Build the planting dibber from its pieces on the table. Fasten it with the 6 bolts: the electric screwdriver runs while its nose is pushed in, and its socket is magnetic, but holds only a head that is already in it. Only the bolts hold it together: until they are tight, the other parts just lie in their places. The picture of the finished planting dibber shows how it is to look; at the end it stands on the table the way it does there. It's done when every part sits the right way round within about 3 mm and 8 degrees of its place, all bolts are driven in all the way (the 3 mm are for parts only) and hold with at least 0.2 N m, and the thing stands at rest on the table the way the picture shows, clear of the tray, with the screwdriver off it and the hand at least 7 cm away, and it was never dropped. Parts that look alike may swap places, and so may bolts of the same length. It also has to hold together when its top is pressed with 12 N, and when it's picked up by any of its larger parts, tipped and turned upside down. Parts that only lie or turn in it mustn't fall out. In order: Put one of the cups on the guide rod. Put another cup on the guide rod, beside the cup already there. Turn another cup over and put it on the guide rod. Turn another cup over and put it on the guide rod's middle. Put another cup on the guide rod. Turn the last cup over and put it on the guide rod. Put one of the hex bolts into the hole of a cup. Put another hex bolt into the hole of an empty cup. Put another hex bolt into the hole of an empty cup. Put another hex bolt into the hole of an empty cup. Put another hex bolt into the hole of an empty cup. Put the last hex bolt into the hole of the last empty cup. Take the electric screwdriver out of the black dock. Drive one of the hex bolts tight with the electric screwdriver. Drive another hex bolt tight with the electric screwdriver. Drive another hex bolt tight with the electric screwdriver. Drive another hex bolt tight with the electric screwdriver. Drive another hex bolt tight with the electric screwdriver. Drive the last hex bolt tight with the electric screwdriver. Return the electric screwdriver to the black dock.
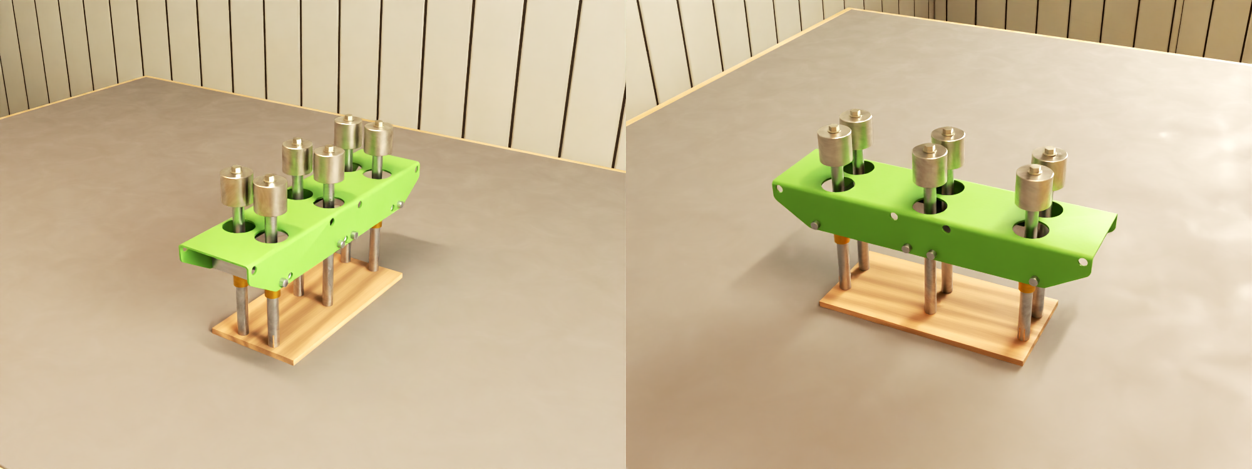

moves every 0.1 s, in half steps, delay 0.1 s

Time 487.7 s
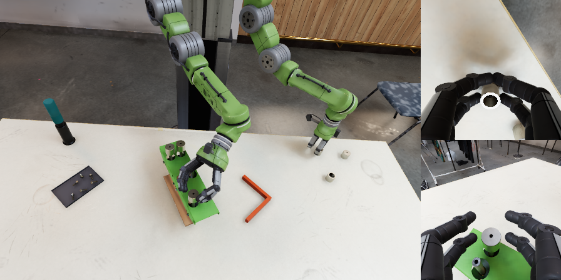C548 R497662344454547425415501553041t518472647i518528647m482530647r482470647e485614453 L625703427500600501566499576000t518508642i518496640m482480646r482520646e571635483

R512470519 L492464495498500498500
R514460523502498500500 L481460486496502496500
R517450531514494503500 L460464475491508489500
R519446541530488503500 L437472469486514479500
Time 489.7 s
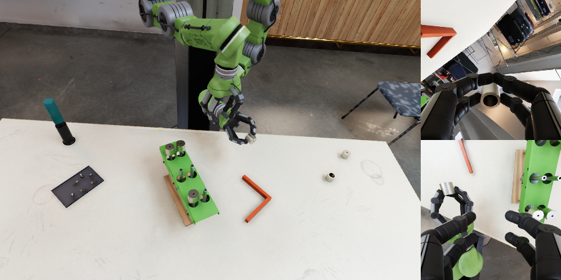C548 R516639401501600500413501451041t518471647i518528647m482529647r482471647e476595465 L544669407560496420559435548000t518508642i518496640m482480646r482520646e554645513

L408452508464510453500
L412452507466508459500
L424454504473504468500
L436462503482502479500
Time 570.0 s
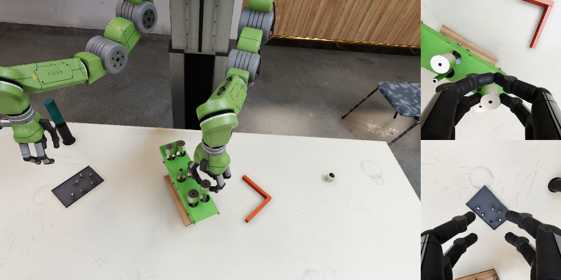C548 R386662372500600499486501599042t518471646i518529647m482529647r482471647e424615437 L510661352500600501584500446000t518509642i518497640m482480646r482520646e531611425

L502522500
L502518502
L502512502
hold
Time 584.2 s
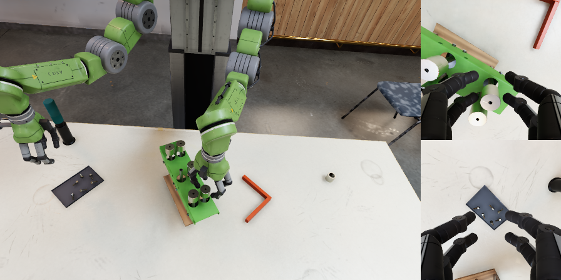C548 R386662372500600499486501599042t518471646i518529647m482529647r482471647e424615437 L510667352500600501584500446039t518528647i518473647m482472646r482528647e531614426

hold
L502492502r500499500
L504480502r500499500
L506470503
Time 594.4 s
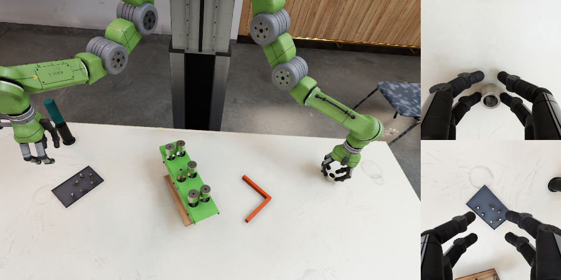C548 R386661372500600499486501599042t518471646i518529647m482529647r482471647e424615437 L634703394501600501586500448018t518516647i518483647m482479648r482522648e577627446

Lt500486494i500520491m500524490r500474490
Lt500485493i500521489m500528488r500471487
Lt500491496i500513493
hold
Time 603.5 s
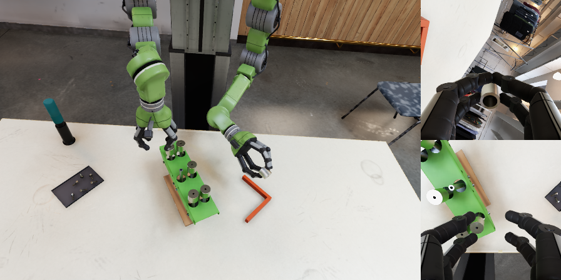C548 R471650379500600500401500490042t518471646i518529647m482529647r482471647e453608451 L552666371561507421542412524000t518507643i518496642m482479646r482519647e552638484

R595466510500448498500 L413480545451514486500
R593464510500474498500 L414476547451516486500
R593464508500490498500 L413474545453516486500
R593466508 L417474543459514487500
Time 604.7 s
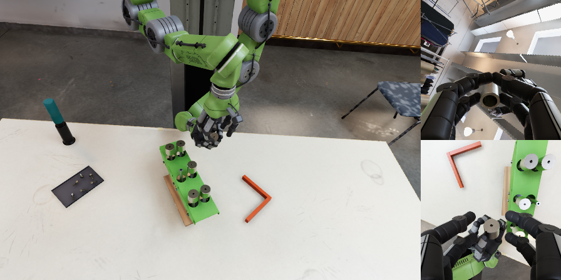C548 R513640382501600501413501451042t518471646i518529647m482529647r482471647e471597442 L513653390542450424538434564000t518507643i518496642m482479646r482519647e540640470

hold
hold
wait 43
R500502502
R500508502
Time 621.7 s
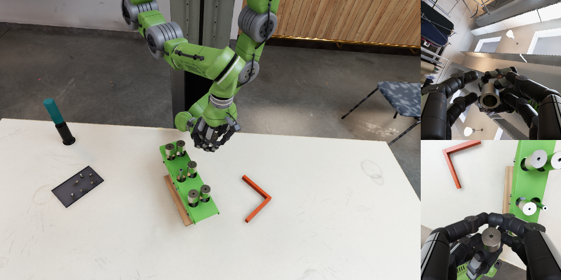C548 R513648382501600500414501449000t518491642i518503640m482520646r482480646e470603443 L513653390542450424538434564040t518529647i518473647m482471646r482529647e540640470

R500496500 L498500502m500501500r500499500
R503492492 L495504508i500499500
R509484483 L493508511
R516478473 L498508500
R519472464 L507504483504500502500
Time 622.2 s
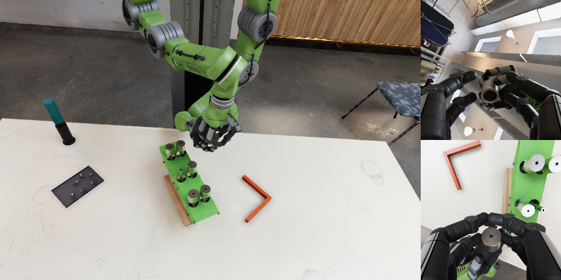C548 R514646380501600500414501449000t518491642i518503640m482520646r482480646e471601441 L512654391542450424538434564042t518529647i518471647m482471646r482529647e539640470

R521462458 L515502467515500507500
R518452456 L522498456525498514500
R511446461 L528494450538500521500
R499444466 L532490449546500526500
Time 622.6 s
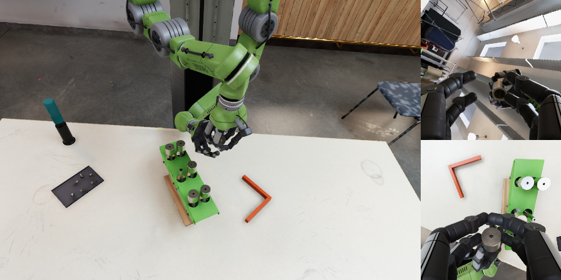C548 R518639370501600501414501449000t518491642i518503640m482520646r482480646e476594432 L515655384545460420541430558042t518529647i518471647m482471646r482529647e541640471

R488442473 L538488451550500528500
R476442478 L544486450552502528500
R464446481496504500500 L548484454552502528500
R456454484488510501500 L551484458553500530500
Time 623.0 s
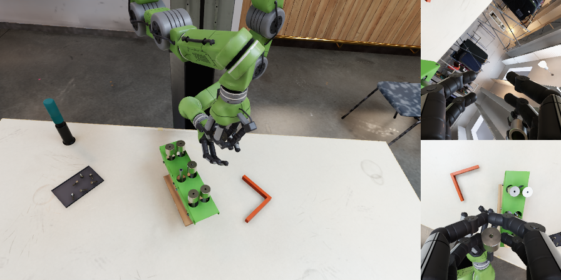C548 R516627364501600500414501449000t518491642i518503640m482520646r482480646e477585427 L524654372549500413555423532042t518529647i518471647m482471646r482529647e549639477

R453470492474524502500e475510532 L553484463553500530500e492498505
R450484500462538501500 L557482467550500528500
R451502508456546502500 L562480471550500528500
R451514510454552502500 L564482473553500530500
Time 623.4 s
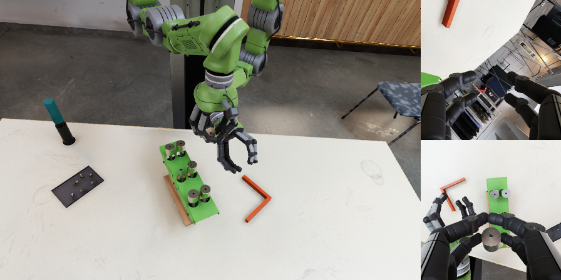C548 R507620361499599483407493465000t518491642i518503640m482520646r482480646e471587434 L536653363545542421571430503042t518529647i518471647m482471646r482529647e548638478

R453530512454554502500 L566484476553500530500
R457540512456554502500 L569486480553500530500
R463552511456556504500 L571488484553500530500
R469558511456558506500 L573486488553500530500
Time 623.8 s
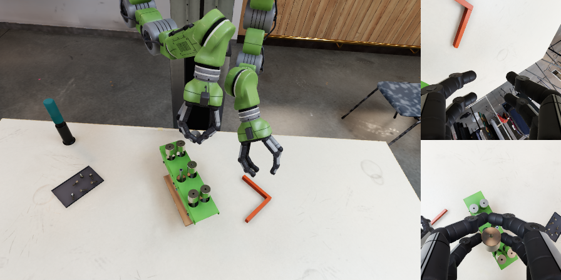C548 R496625362486588454401488506000t518491642i518503640m482520646r482480646e466604448 L550651358532576444584450480042t518529647i518471647m482471646r482529647e544634464

R473562510456556508500 L574488494552500528500
R477564512457554510500 L572490502552500528500
R481562510459552511500 L575492508550500528500
R484558505463548513500 L577490514544500524500
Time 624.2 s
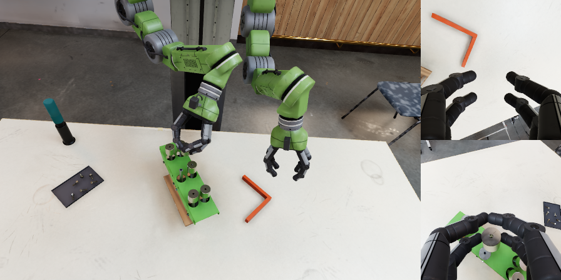C548 R490638363460569440413493549000t518491642i518503640m482520646r482480646e465615456 L566650357513597478592480466042t518529647i518471647m482471646r482529647e549623441

R488556505469538513500 L584486521529500516500e549430460
R490552505477528510500e523510486 L591484529515500507500e541446491
R493540507488516505500 L593484536e537462507
R495528506e506512496 L588488539e533474513
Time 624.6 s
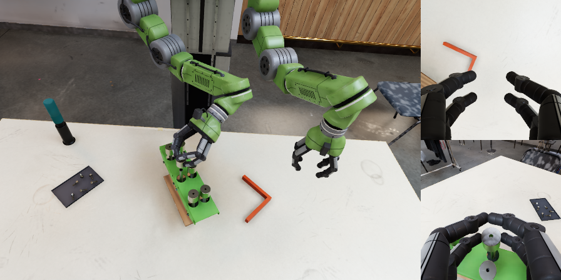C548 R487650364437550441431500573000t518491642i518503640m482520646r482480646e470619454 L584648361500600500593500464042t518529647i518471647m482471646r482529647e560609432

R496512504 L577486534
R496506504500500500500 L562492525
L545492512
L530494503
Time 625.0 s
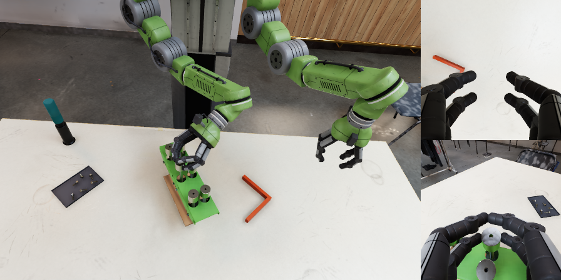C548 R486654365435549442433500574000t518491642i518503640m482520646r482480646e471620453 L601646368500600500593500464042t518529647i518471647m482471646r482529647e567605434

L514494501
L502498502
hold
hold
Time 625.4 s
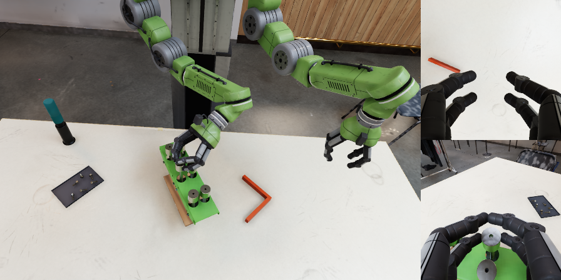C548 R486654364435549442433500574000t518491642i518503640m482520646r482480646e471620453 L606645368500600501593500464042t518529647i518471647m482471646r482529647e569604433

hold
hold
hold
hold
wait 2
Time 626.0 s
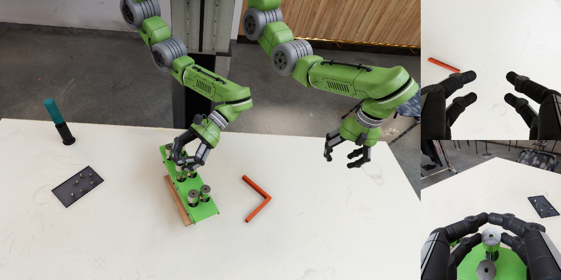C548 R486654364435549442433500574000t518491642i518503640m482520646r482480646e471620453 L606645368501600500593500464042t518529647i518471647m482471646r482529647e569604433

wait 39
R498500502
R498506502
R498516504
R500524504
R500526504
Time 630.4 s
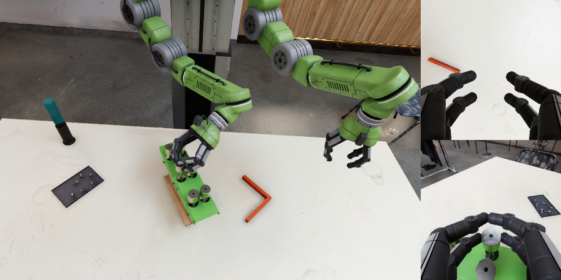C548 R486656365435549442433500575000t518491642i518503640m482520646r482480646e471621453 L606645368501600500593500464042t518529647i518471647m482471646r482529647e569604433

R498526502
R498524502
R498516502
R500508502
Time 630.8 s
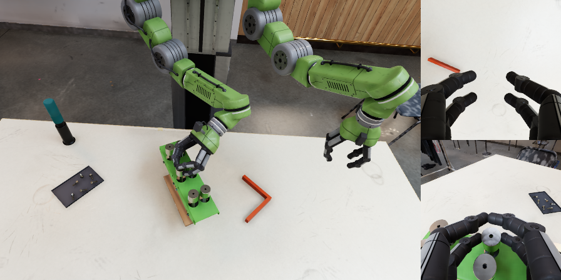C548 R486662365435549442433500575000t518491642i518503640m482520646r482480646e471622453 L606645368501600500593500464042t518529647i518471647m482471646r482529647e569604433

hold
hold
hold
hold
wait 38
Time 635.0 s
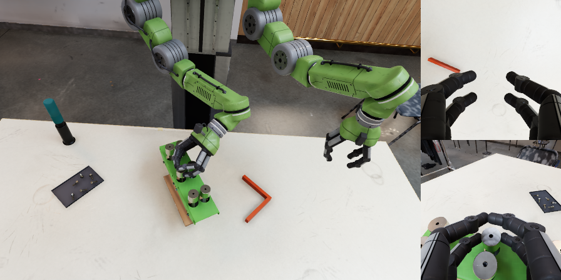C548 R487663365435549442433500574000t518491642i518503640m482520646r482480646e471622453 L606645368501600500593500464042t518529647i518471647m482471646r482529647e569604433

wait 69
Rr500524489
Rt500499501i500502501m500483494r500517493
Rt500488503i500515505m500497498r500503498
Rt500481504i500525506m500507500r500492500
Ri500523505m500509500r500491500
Rm500509501r500491501
Rt500497501m500505501r500496501
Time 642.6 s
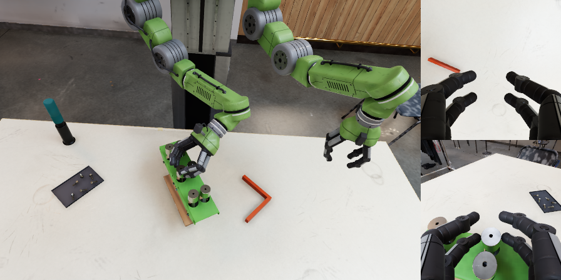C548 R487663365435549442433500574032t518474646i518523646m482525646r482475646e471622453 L606645368501600500593500464042t518529647i518471647m482471646r482529647e569604433

Rm500501501
hold
R500490506m500499500
R505478510
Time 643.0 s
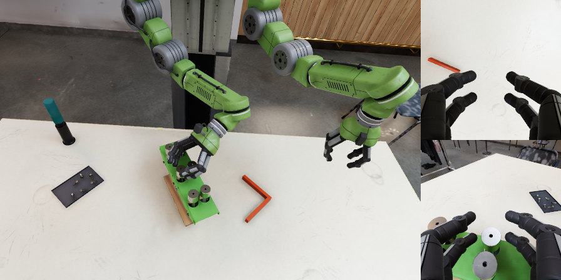C548 R487663365435549442433500574041t518471647i518529646m482529647r482470647e471622453 L606645368501600500593500464042t518529647i518471647m482471646r482529647e569604433

R509468513
R507462515500500498500
R489462511500506494500
R468464503499514488500
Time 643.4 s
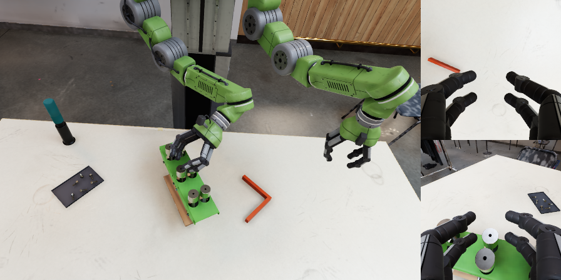C548 R488656367436550442433501574041t518471647i518529646m482529647r482470647e471621454 L606645368501600500593500464042t518529647i518471647m482471646r482529647e569604433

R446474498500528478500
R432484500501540468500
R424494500499548460500
R424504498497552458500
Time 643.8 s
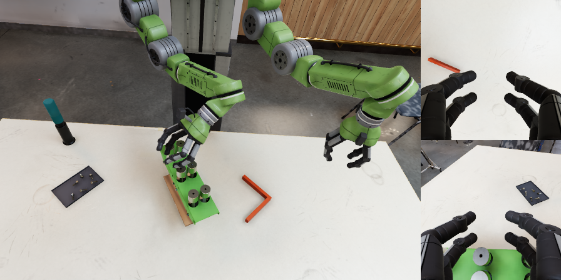C548 R476652367435562457453512587041t518471647i518529646m482529647r482471647e468619453 L606645368501600500593500464042t518529647i518471647m482471646r482529647e569604433

R422514498497558458500
R421522497495560458500
R425530492493562458500
R429538490493564458500
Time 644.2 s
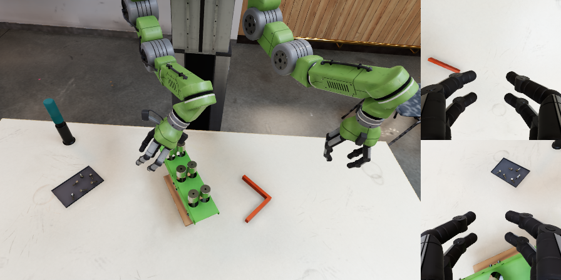C548 R460656367444581480499524597041t518471647i518529646m482529647r482471647e462619448 L606645368501600500593500464042t518529647i518471647m482471646r482529647e569604433

R433546488493564458500
R435550485491564459500
R440552481491566461500
R444554479491568463500
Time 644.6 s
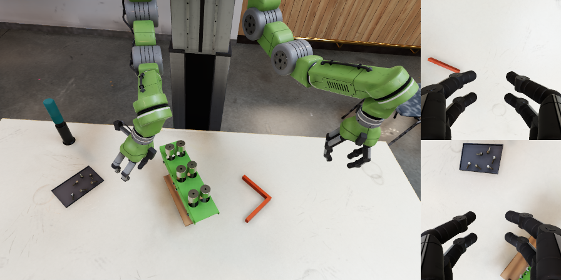C548 R447667364466594497551521583041t518471647i518529646m482529647r482471647e455621441 L606645368501600500593500464042t518529647i518471647m482471646r482529647e569604433

R444554479489566463500
R442552481489562465500
R444544481492550473500
R450532482492536481500
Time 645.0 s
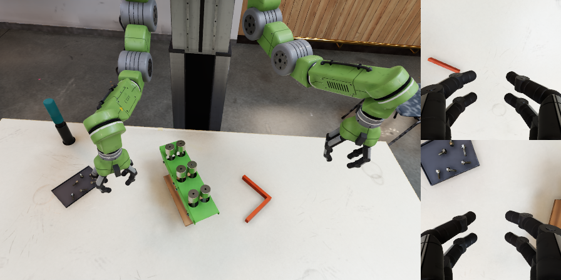C548 R436679359492600501587507548041t518471647i518529646m482529647r482471647e446623435 L606645368501600500593500464042t518529647i518471647m482471646r482529647e569604433

R461518489495520488500
R471510494
R484504499
hold
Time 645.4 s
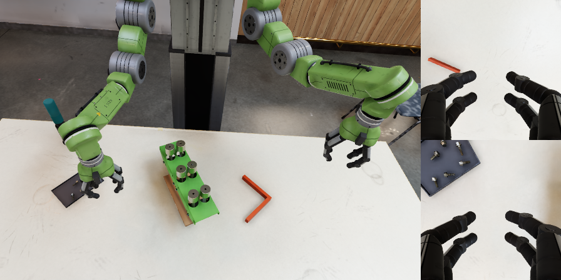C548 R429683356499600500593501536041t518471647i518529646m482529647r482471647e440623433 L606645368501600500593500464042t518529647i518471647m482471646r482529647e569604433

hold
hold
hold
hold
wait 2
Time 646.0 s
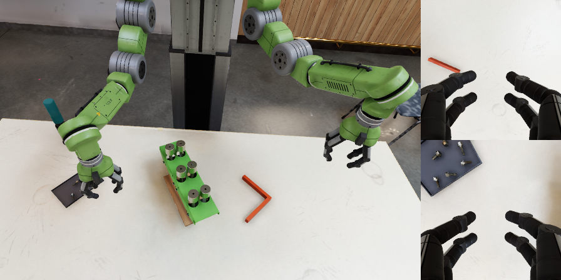C548 R429683356499600500593501537041t518471647i518529646m482529647r482471647e440623433 L606645368501600500593500464042t518529647i518471647m482471646r482529647e569604433

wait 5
Rt500498501i500502501m500502500r500499500
Rt500488503i500512503m500512502r500489502
Rt500475504i500528504m500527503r500473503
Rt500463500i500536501m500535501r500464501
Rt500468497i500533497m500534497r500466497
hold
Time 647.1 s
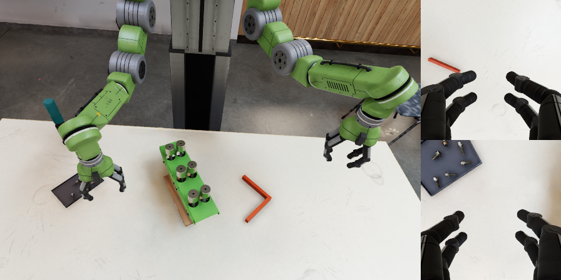C548 R429683356499600500593501537091t518446651i518553651m482553650r482447650e440623433 L606645368501600500593500464042t518529647i518471647m482471646r482529647e569604433

Rt500491497i500510497
Rm500503499
Rt500499500
hold
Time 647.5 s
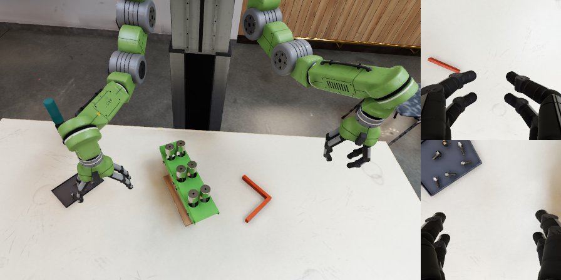C548 R429683356499600500593501537126t518426646i518573647m482574646r482426647e440623433 L606645368501600500593500464042t518529647i518471647m482471646r482529647e569604433

hold
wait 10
R498500502t500504500i500496500m500496500r500504500
R491504507500504500500t500509500i500490500m500490500r500510500
R483508511500510498500t500511500i500488500m500488500r500512500
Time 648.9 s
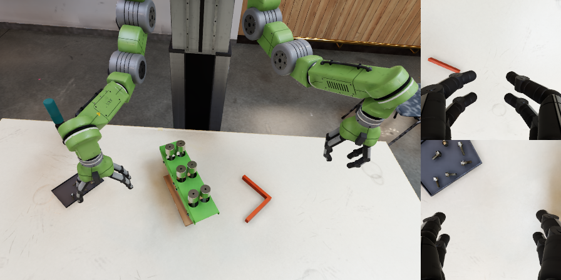C548 R428683356499600500593501537126t518427647i518573647m482573647r482427647e440623433 L606645368501600500593500464042t518529647i518471647m482471646r482529647e569604433

R473512518502524496500t500510500i500489500m500489500r500511500
R464516523503540494500t500507500i500489500m500489500r500511500
R452522528507558493500t500505500i500489500m500489500r500511500
R445528533509570493500t500505500i500489500m500489500r500511500
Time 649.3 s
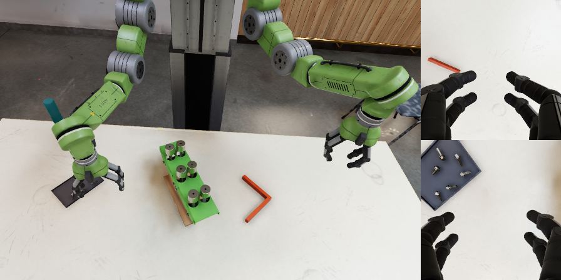C548 R423686359501600501598498520102t518440647i518558647m482558647r482442647e438624435 L606645368501600500593500464042t518529647i518471647m482471646r482529647e569604433

R439532537511578491500t500506499i500489499m500489499r500511499
R435532540513582493500t500508499i500489494m500488494r500512494
R435530540516582495500t500508500i500488490m500488490r500512490
R439530539518580495500t500509499i500487485m500487485r500513485
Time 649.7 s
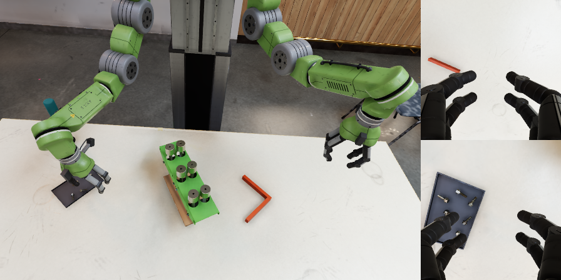C548 R411692367510599507593493464080t518448647i518544645m482544645r482456645e431624435 L606645368501600500593500464042t518529647i518471647m482471646r482529647e569604433

R445532535518574497500t500509495i500489489m500489489r500511489
R452532528516562499500t500509492i500490494m500490494r500510494
R462528521512544499500t500509488i500490498m500490498r500510498 L500498502
R473524516508526499500t500512488i500488499m500488499r500512499
